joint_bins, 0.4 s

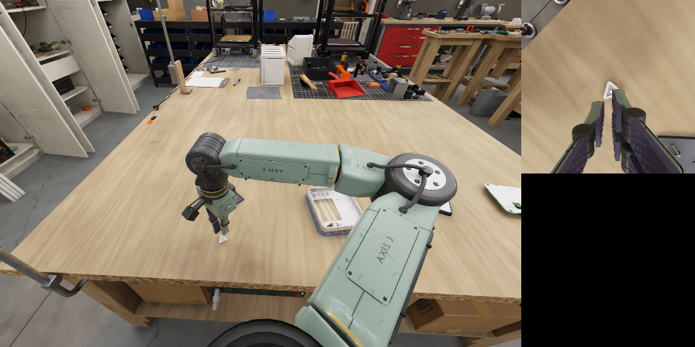R joints 46 100 -82 129 -78 89 -55, 571 123 66, 0 0 -100, 66 75 0, 8. Torso joints 581. Base. Camera 240 4 558, 75 3 -66, 5 -100 0

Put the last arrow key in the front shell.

127 118 128 131 121 134 23 20 128 128 128 128
